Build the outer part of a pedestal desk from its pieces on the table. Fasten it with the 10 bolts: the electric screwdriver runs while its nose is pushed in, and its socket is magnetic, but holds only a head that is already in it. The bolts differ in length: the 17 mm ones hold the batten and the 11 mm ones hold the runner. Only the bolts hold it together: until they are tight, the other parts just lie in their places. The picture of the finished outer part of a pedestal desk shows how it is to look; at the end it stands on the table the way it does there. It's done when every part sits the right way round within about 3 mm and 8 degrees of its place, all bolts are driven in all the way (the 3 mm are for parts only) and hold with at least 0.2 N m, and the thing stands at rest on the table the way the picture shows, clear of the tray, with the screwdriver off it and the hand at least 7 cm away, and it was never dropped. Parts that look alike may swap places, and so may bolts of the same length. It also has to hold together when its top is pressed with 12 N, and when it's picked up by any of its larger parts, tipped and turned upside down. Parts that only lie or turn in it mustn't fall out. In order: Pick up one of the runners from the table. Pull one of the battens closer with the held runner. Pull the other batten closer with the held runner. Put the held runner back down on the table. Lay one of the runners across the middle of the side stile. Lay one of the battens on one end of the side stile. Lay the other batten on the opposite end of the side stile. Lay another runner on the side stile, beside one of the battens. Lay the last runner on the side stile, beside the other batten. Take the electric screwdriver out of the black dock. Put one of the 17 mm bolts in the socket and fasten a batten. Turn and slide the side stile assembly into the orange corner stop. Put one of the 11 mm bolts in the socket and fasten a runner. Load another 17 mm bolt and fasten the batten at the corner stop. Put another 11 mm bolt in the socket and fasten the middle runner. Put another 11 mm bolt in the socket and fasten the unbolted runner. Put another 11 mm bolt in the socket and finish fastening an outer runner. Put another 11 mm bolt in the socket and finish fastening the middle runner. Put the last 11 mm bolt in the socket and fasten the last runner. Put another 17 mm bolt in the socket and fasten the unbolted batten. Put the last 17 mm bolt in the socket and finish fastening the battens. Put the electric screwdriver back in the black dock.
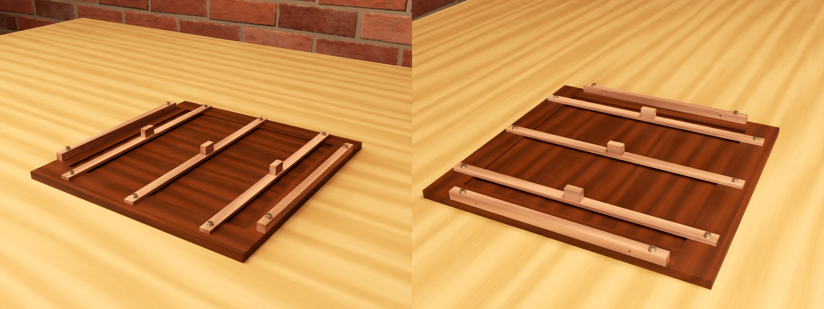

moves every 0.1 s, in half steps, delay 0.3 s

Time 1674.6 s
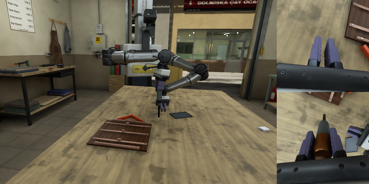C515 R528550467488599495457499590030e456509494 L547594508500558419400500500011e620530545

R448508417499444499500 L525458554530500500500
R451506417497444500500 L523464544525500498500
R451506417497446500500 L519476536521500500500
R451502417496446502500 L513482525514500502500
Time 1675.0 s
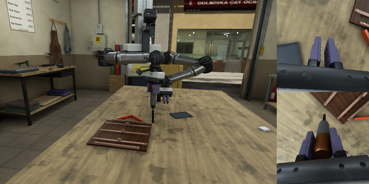C515 R517552450492599491425500566030e450509494 L553584520500575434400500500011e628517549

R450504418496446502500 L508488512507500501500
R451506422496448502500 L504494504
R458510433496454502500
R470512447496462502500
